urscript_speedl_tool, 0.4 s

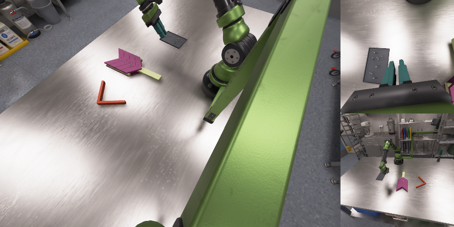R -38 432 656, 53 83 -18, -35 2 -94, 13. Camera 1282, 0 92 40, 100 0 0

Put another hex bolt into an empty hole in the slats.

speedl(in_tool([0.056, -0.115, 0.068, 0.51, -0.61, -1.14]), a=5)
rq_move(219)
